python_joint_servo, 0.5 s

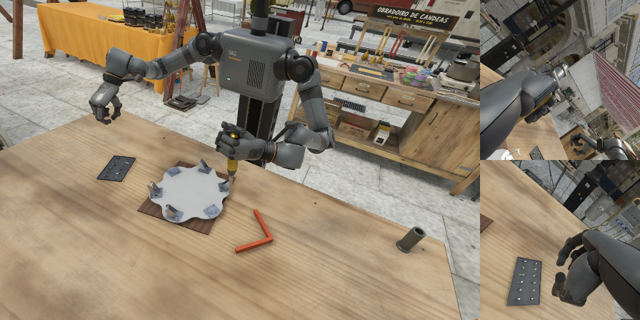R joints 12 57 -7 121 44 -80 33, 561 -329 206, 0 1 -100, 100 0 0, 2, tips 17 33 108, 25 60 109, 6 44 75, -13 40 67. L joints 9 35 3 115 114 -46 32, 554 132 344, -13 -98 14, -99 12 -11, 0, tips 69 -94 79, 25 -48 80, 6 -44 76, -13 -41 73. Torso joints 636. Camera 1036 405 690, -72 -30 -63, -46 88 11
right.servo_j([0.208, 0.992, -0.116, 2.115, 0.767, -1.394, 0.585])
right.gripper.move(0.002)
right.move_thumb(0.017, 0.033, 0.108)
right.move_index(0.025, 0.060, 0.109)
right.move_middle(0.006, 0.044, 0.075)
right.move_ring(-0.013, 0.040, 0.067)
left.servo_j([0.151, 0.613, 0.057, 2.003, 1.997, -0.796, 0.561])
left.gripper.move(0.000)
left.move_thumb(0.069, -0.094, 0.079)
left.move_index(0.025, -0.048, 0.080)
left.move_middle(0.006, -0.044, 0.076)
left.move_ring(-0.013, -0.041, 0.073)
torso.move(0.636)

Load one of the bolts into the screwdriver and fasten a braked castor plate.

right.servo_j([0.206, 0.992, -0.114, 2.116, 0.768, -1.393, 0.584])
right.move_thumb(0.017, 0.033, 0.107)
right.move_index(0.025, 0.059, 0.109)
left.servo_j([0.176, 0.608, 0.033, 1.992, 1.987, -0.795, 0.565])
left.move_thumb(0.067, -0.095, 0.079)
left.move_index(0.025, -0.047, 0.075)
left.move_middle(0.006, -0.044, 0.071)
left.move_ring(-0.013, -0.042, 0.069)
